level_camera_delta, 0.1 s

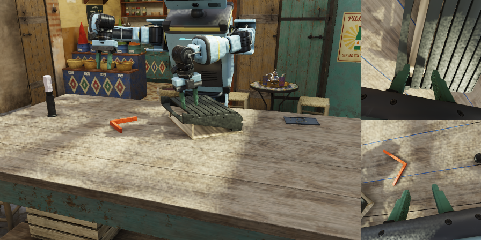R -367 243 1547, -7 97 -25, -96 0 27, 44. L 36 363 1300, 13 99 10, 93 -16 34, 44. Base. Camera 498, 0 32 95, 100 1 0

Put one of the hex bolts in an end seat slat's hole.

R500500500 L500487502511499509500 B500500500
